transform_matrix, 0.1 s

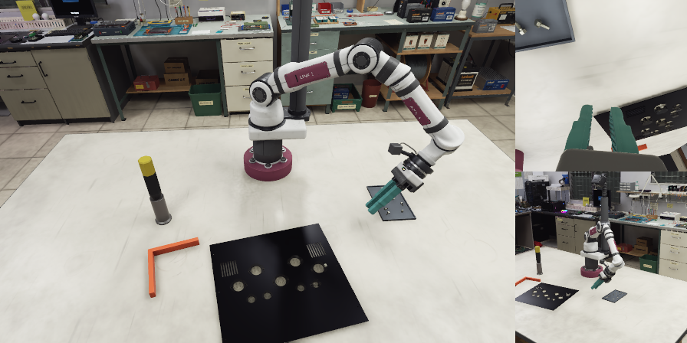R 290 269 71, 14 -64 -76, 96 -10 27, 18. Camera 883 -28 675, -78 -1 -62, 2 100 -3
matrix: 0.246 0.959 0.144 0.290 0.764 -0.100 -0.638 0.269 -0.597 0.267 -0.757 0.071; gripper: 0.018

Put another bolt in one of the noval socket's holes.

matrix: 0.380 0.925 -0.004 0.251 0.772 -0.320 -0.549 0.309 -0.509 0.205 -0.836 0.070
